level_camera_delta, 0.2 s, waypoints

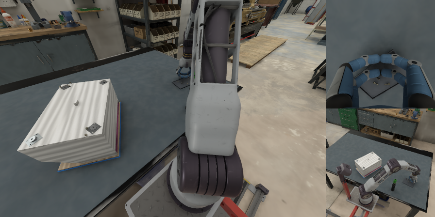R 152 425 739, 1 99 11, 100 0 -7, 0, tips 18 -8 130, 18 6 130, -18 8 131, -18 -9 130. Base. Camera 444, 0 72 70, 100 0 0

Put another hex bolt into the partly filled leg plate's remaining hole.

R499499499t500501500i500499499m500496498r500503498 B500500500
